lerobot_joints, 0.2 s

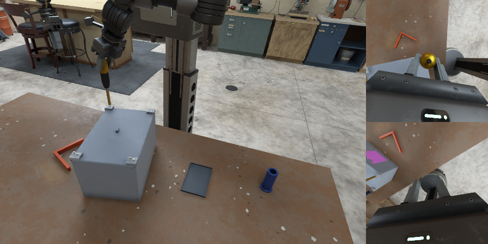R joints 111 59 -108 120 -71 10 -16, 470 -333 358, 11 21 -97, -19 -96 -23, 39. L joints 93 24 -86 97 -67 10 78, 545 45 372, 2 -48 -88, -100 -3 -1, 34. Torso joints 854. Base. Camera 1058 660 678, -72 -38 -58, -50 87 5
{"right_j1.pos": 110.9, "right_j2.pos": 58.6, "right_j3.pos": -107.7, "right_j4.pos": 119.5, "right_j5.pos": -71.4, "right_j6.pos": 10.1, "right_j7.pos": -16.2, "right_grip.pos": 36, "left_j1.pos": 93.1, "left_j2.pos": 24.5, "left_j3.pos": -85.7, "left_j4.pos": 96.9, "left_j5.pos": -67.4, "left_j6.pos": 10.2, "left_j7.pos": 77.6, "left_grip.pos": 31, "t1.pos": 853.9, "forward.pos": 0.0, "left.pos": 0.0, "turn_left.pos": 0.0}

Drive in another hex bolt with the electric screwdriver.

{"right_j1.pos": 110.9, "right_j2.pos": 58.6, "right_j3.pos": -107.7, "right_j4.pos": 119.6, "right_j5.pos": -71.4, "right_j6.pos": 10.1, "right_j7.pos": -16.2, "right_grip.pos": 36, "left_j1.pos": 93.1, "left_j2.pos": 24.5, "left_j3.pos": -85.7, "left_j4.pos": 96.8, "left_j5.pos": -67.4, "left_j6.pos": 10.2, "left_j7.pos": 77.5, "left_grip.pos": 0, "t1.pos": 853.9, "forward.pos": -0.1, "left.pos": 0.0, "turn_left.pos": 0.0}
